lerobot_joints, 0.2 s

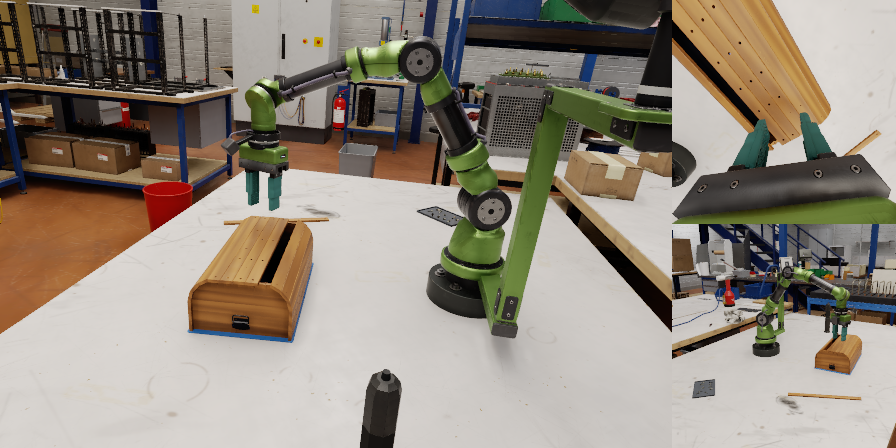R joints -12 27 -14 86 -16 80 82, 458 16 171, 0 0 -100, 95 -31 0, 44. Camera 163 890 493, 14 -92 -37, -98 -18 7
{"j1.pos": -12.4, "j2.pos": 26.7, "j3.pos": -14.4, "j4.pos": 86.4, "j5.pos": -16.0, "j6.pos": 80.3, "j7.pos": 81.9, "grip.pos": 47}

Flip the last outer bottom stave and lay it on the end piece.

{"j1.pos": -7.4, "j2.pos": 30.9, "j3.pos": -16.7, "j4.pos": 81.5, "j5.pos": -14.3, "j6.pos": 81.8, "j7.pos": 81.7, "grip.pos": 47}
